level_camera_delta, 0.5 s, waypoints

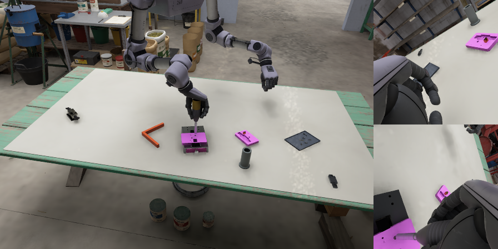R 52 668 1015, 5 95 -32, 84 14 53, 25, tips 16 26 124, 22 67 126, 5 66 125, -12 59 122, -31 61 109. L 443 705 1325, 3 98 -17, -16 17 97, 0, tips 15 -35 108, 22 -58 109, 5 -43 74, -11 -40 66, -27 -38 59. Base. Camera 827, 1 58 82, 100 -1 0

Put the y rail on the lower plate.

R501474499500498500486t505539483i498476491m499487494r500500500l499501500 L500500499500500500499t500500500i499501500m500500500r500500500l500500500 B500500500
